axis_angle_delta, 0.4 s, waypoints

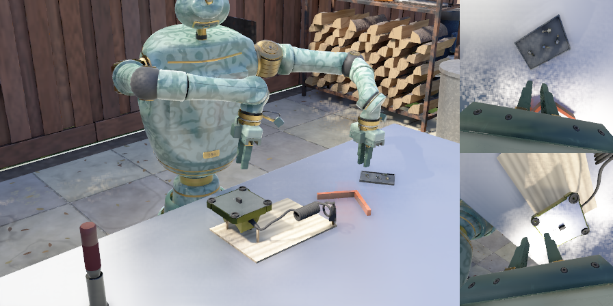R 460 -29 945, -2 -17 -99, 99 -13 0, 31. L 436 423 844, -1 -3 -100, 99 13 -2, 17. Base. Camera 1804 -674 1623, -84 38 -40, 42 91 -2

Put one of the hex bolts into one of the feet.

right position: 0.0 0.0 0.0
left position: -0.3 4.0 -1.1; rotation: 0.21 -0.06 0.98 6.7; gripper: 2.0
base: 0.0 0.0 0.0
